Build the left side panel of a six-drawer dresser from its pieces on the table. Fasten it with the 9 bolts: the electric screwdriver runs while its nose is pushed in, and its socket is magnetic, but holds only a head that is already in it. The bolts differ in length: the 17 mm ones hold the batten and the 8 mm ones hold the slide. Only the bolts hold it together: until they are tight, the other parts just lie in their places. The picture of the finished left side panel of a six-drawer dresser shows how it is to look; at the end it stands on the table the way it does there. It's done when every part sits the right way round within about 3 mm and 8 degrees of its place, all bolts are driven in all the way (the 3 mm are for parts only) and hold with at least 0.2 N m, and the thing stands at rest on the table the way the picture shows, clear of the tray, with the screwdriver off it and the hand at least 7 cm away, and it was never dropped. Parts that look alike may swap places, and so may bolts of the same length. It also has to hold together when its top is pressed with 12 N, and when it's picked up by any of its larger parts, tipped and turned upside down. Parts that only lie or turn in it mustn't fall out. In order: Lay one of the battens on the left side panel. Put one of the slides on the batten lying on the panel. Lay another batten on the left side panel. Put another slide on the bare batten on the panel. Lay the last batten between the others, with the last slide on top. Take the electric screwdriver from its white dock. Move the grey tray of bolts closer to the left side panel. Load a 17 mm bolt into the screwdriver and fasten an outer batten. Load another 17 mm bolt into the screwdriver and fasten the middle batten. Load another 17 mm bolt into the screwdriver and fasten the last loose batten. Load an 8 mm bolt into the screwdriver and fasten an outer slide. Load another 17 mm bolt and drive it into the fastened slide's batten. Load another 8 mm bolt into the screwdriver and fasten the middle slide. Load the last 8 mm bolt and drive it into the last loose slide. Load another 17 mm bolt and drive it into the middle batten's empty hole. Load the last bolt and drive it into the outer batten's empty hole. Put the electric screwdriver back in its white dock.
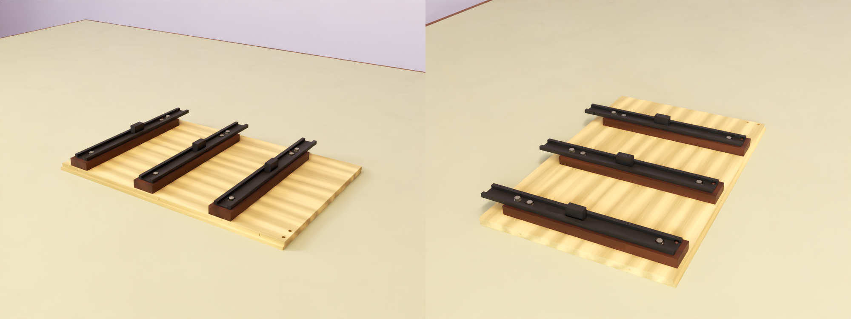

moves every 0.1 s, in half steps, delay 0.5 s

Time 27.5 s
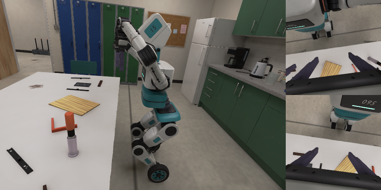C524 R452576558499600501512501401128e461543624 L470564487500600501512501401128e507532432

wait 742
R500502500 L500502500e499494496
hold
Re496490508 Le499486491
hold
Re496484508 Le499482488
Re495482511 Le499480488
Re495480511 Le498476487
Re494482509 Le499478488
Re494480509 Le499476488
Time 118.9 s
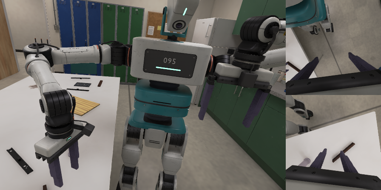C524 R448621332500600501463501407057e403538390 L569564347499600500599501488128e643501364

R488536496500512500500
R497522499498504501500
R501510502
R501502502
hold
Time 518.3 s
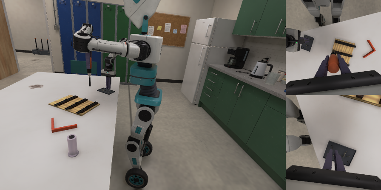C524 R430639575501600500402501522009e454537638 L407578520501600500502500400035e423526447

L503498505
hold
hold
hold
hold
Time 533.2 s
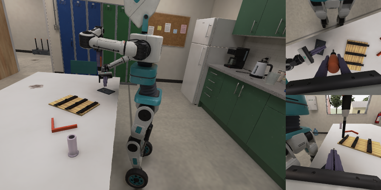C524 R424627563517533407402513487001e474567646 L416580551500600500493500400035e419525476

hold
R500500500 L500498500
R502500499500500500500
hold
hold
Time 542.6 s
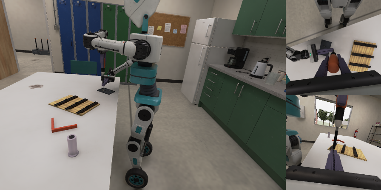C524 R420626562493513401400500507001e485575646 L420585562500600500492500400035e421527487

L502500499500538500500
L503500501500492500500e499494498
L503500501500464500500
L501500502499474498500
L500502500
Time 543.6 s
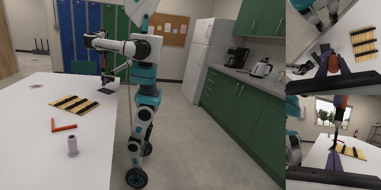C524 R420626562493513401400500507001e485575646 L420586562500600500453500412035e421527488

hold
hold
hold
hold
hold
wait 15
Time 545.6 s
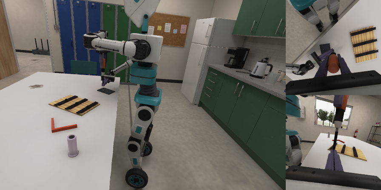C524 R420626562493513401400500507001e485575646 L420586562500600500453500412035e421528487

hold
hold
hold
hold
hold
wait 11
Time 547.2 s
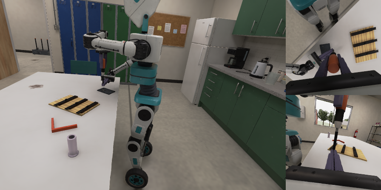C524 R420625562493513401400500507001e485575646 L420586562500600500453500412035e421528487

hold
hold
hold
hold
hold
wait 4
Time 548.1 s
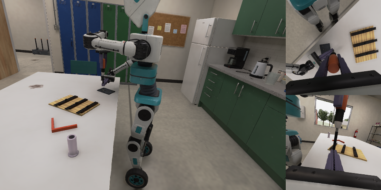C524 R420625562493513401400500507001e485575646 L420586562500600500453500412035e421528487

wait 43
R500500500500500500514
R500502500500500500512
hold
hold
hold
R502498503 L501498497
R502498511 L500498493
R502498521502498496500 L497498481
R503496529505496489500 L493500468
R504498528511492476500 L491502453
R508502519518486462500 L489504440
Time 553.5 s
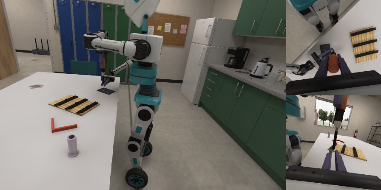C524 R420626562493513401400500507013e485575646 L421586562500600500453500412035e421528487

R508506512524484450500 L486506432
R508508509532486443500 L483508427
R508508509539490443500 L483510425
R508510512544494444500 L486508421e506502422
R508512512548500449500 L486506421
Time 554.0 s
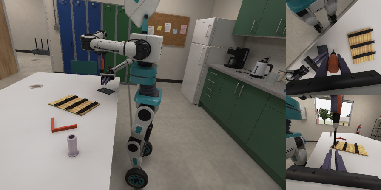C524 R421625568500519402401513503013e484572648 L419587553500600500453500412035e420529481

R507512514551504454500 L486504421
R506512516553510457500e460448491 L487506420
R503514515555516463503 L486510421
R503514515557520470500 L484510422
R504514517557524474496 L481508421e531500431
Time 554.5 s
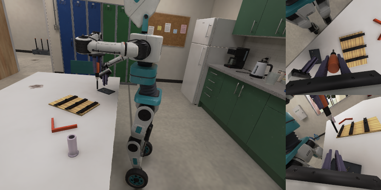C524 R423628571525545414420559507013e471562646 L415589533500600500453500412035e420531460

R501514519557530481500 L483506420
R498514516554534488500 L484506422
R497514517553538493500 L485508423
R495514518552542499500 L486510425
R495516518549546506500 L486510425
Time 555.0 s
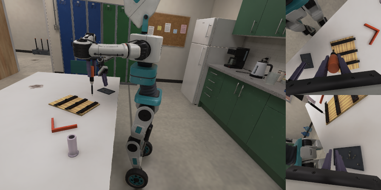C524 R424631575536572441447568551013e461549644 L411592511500600500453500412035e426533440

R495516518547550512500e488462486 L487508427
R493516519543552517500e496482493 L490512437e537498461
R493518519536552522500e499500498 L491516453
R490520514525542519500e497508495 L492518474
R494526509514528514500e494518494 L499524488e508506494
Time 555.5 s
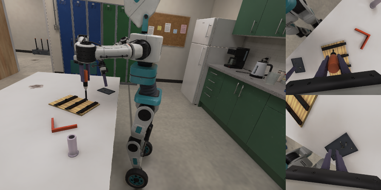C524 R423636580525593472478534591011e456535640 L407595490500600500453500412035e436534423

R495524503508516509500e499524498 L501518497
R498520501 L501510502e502496499
R503514501e501520502 L503506501
Le502492499
R504504502e504510502 L503502501
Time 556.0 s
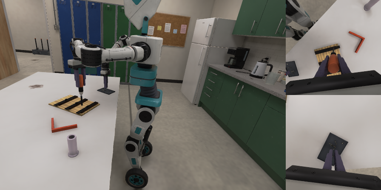C524 R421641584503600497517503599009e454531638 L405600477500600500453500412035e445536414

hold
hold
hold
hold
L500496500
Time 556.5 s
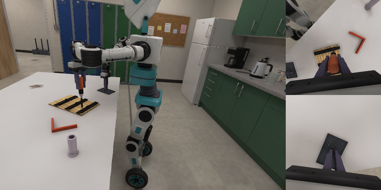C524 R421644584500600499522501598009e454535638 L405602477500600500453500412035e445535413

hold
hold
hold
hold
hold
hold
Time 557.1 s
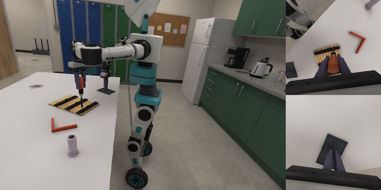C524 R421645584500600499522501598009e454535638 L405602477500600500453500412035e445535413

hold
hold
hold
hold
hold
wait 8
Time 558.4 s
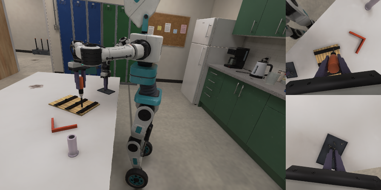C524 R421645584500600499522501598009e454535638 L405602477500600500453500412035e445535413

hold
hold
hold
hold
hold
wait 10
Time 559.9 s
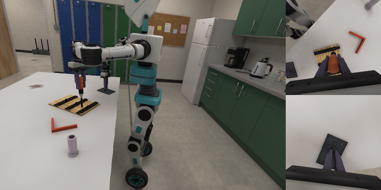C524 R421645584500600499522501598009e454535638 L405602477500600500453500412035e445535413

hold
hold
hold
hold
hold
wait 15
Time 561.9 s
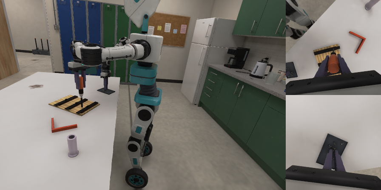C524 R421645584500600499522501598009e454535638 L405602477500600500453500412035e445535413

hold
hold
hold
hold
hold
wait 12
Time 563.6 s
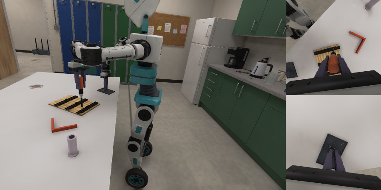C524 R421645584500600499522501598009e454535638 L405602477500600500453500412035e445535413

hold
hold
hold
hold
hold
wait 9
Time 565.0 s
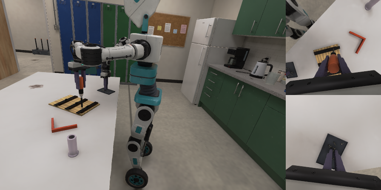C524 R421645584500600499522501598009e454535638 L405602477500600500453500412035e445535413

hold
hold
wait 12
R502504499 L503500498
R502508499 L506502494
R502512499 L506504494
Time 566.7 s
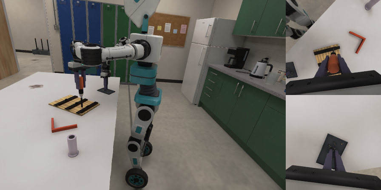C524 R421645584500600499522501598009e454535638 L405602477500600500453500412035e445535413

R501512502 L502504496
R501512502 L499504498
R500512500 L500506500
R500508500
R500504500 L500502500
L500500500
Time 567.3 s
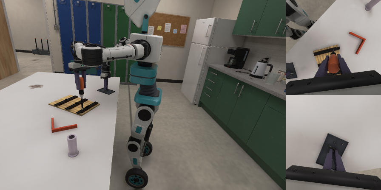C524 R421646584500600499522501598009e454536638 L406603476500600500453500412035e446535413

hold
hold
L500498500
hold
hold
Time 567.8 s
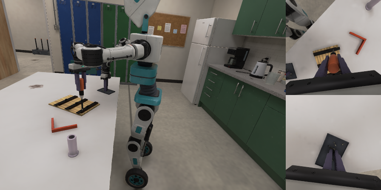C524 R421648584500600499522501598009e454537637 L406605476500600500453500412035e446536412

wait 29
R500504500500500500491 L500500500
L500504500
L500508500
L500512500
L500514500
L500514500
L500518500
L500518500
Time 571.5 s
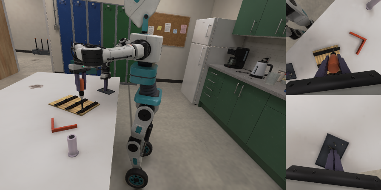C524 R421648584500600499522501598002e454538637 L406606476500600500453500412035e446536412

hold
hold
hold
hold
hold
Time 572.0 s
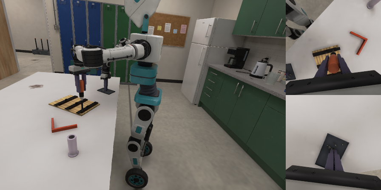C524 R421648584500600499522501598001e454538637 L406608476500600500453500412035e446537413

hold
hold
hold
hold
hold
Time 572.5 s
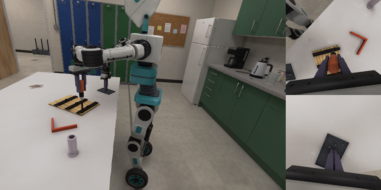C524 R421648584500600499522501598001e454538637 L406608476500600500453500412035e446537413

hold
hold
hold
hold
hold
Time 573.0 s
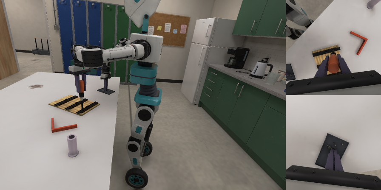C524 R421648584500600499522501598001e454538637 L406608476500600500453500412035e446537413

hold
hold
hold
hold
L502510499
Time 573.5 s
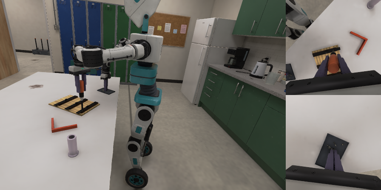C524 R421648584500600499522501598001e454538637 L406608476500600500453500412035e446537413

hold
hold
hold
hold
hold
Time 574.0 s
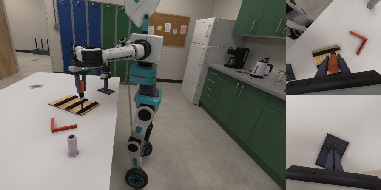C524 R421648584500600499522501598001e454538637 L406608476500600500453500412035e446537413

hold
hold
hold
hold
hold
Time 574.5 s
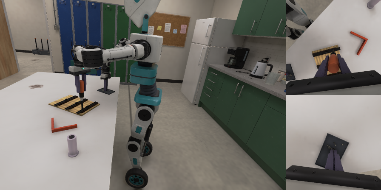C524 R421648584500600499522501598001e454538637 L406609476500600500453500412035e446537413

hold
hold
hold
hold
hold
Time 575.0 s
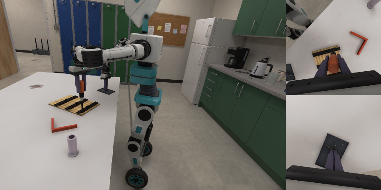C524 R421648584500600499522501598001e454538637 L406609476500600500453500412035e446537413

hold
hold
hold
hold
hold
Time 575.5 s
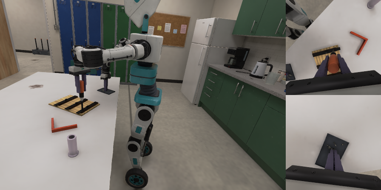C524 R421648584500600499522501598001e454538637 L406609476500600500453500412035e446537413

R501496502 L501508497
R501488502 L502510496
R501474497495492496500 L503512498
R502462492489482491500
R503464486479466487500
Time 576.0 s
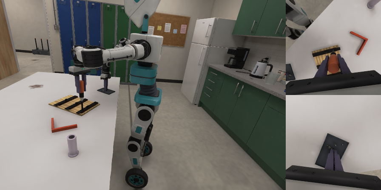C524 R421648584500600499522501598001e454538637 L406609476500600500453500412035e446537413

R504472481469452482500
R506478477460446483500
R507478474453444488500
R507480474449446495500
R504480473443450502500
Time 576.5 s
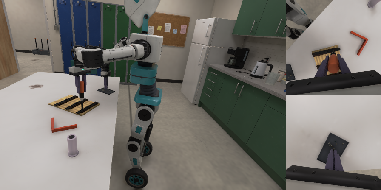C524 R422641583506599491508508599001e456535640 L406609476499600500454500411035e447538412

R502482474442454510500
R502482474441458515500
R502484474442464522500
R499484474443472526500
R496486476444478532500
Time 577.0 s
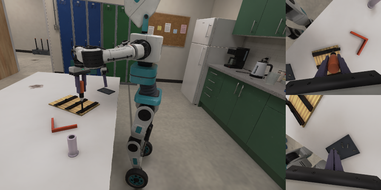C524 R424635577526589462467545583001e460542643 L406609476499600500453500412035e447538412

R494488480445482537500
R494488480447488543500
R494488480450494548500
R492490481455500552500
R491492482457506555500
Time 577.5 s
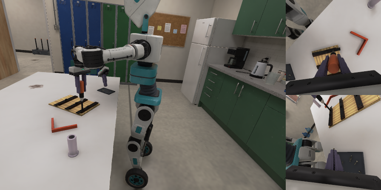C524 R424630570530564429435568533001e466555645 L406609476499600500453500412035e447538412

R491492482462512559500e548542504
R490494485468516557500
R489496488478514546500
R493498493485510532500
R495498496492506517500
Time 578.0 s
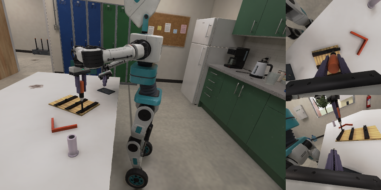C524 R422627565515535407409541501001e476568646 L406609476499600500453500412035e447538412

hold
hold
hold
hold
hold
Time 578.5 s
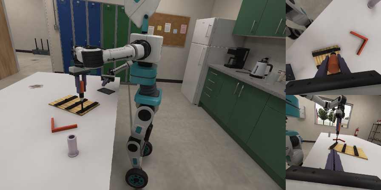C524 R420626562494514401400501507001e487578645 L406609476499600500453500412035e447538412

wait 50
L503506498499498498500
L502502499499496498500
L502498499499494498500
L503486501499494498500
L506468501500496500500
L504450507499496498500
L503444515500496500500
L504452538500494500500
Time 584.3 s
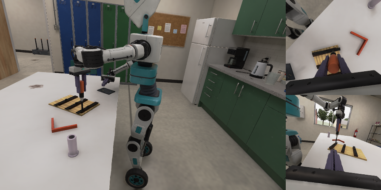C524 R420626562493513401400500507001e488579645 L406609476500600500454500411035e447538412

L511466567500492500500
L515474584500490500500
L514476589500488500500
L511474589502488499500e451488566
L511476589502488499500
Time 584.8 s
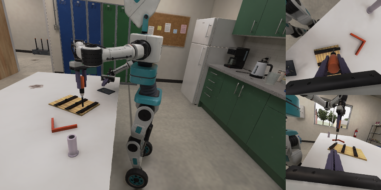C524 R420626562493513401400500507001e488579645 L406600477500600500459500409035e445535413

L513478592500488500500
L513480595501488502500
L514480594501488502500
L515478591502488499500e473482583
L515478591502488499500
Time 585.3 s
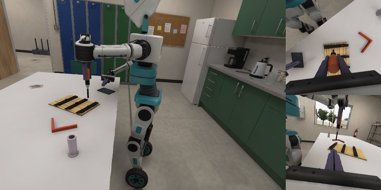C524 R420626562493513401400500507001e488579645 L409592499500600499468500405035e432533428

L514480589501488502500
L513480588501486502500
L514476589503488501500
L514478587502490499500
L513486578500490500500
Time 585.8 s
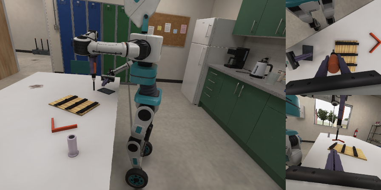C524 R420626562493513401400500507001e488579645 L413587524501600499479499402035e422530451

L510494565
L507502553e508492548
L504504538
L505504526
L504502514
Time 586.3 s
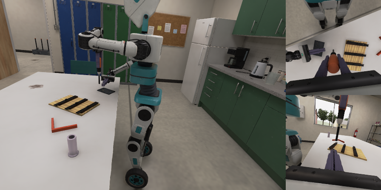C524 R420626562493513401400500507001e488579645 L417581550502600499491499400035e420526479

hold
hold
hold
hold
hold
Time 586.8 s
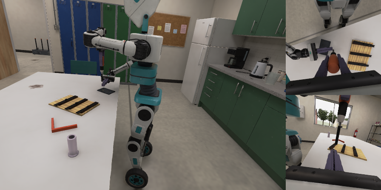C524 R420626562493513401400500507001e488579645 L418582561501600499493499400035e421525488

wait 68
L503502501
L506508501
L507512503
L506512501
L503510501
L502506499
L502502499
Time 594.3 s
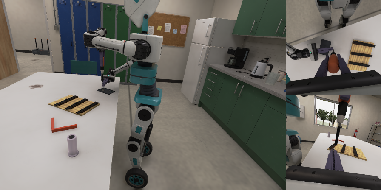C524 R420626562493513401400500507001e488579645 L419582562501600499493499400035e421525489

hold
hold
L500498500
hold
hold
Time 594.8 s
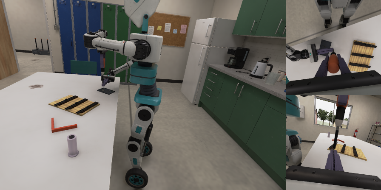C524 R420626562493513401400500507001e488579645 L420585562501600499493499400035e421527489

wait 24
L500498500500498500500
L500498500500478500500
L500500500500454500500
L501500502500444500500
L501500502500444500500
L501498502500482500500e501492502
L500498500500528500500
L502498499500534500500
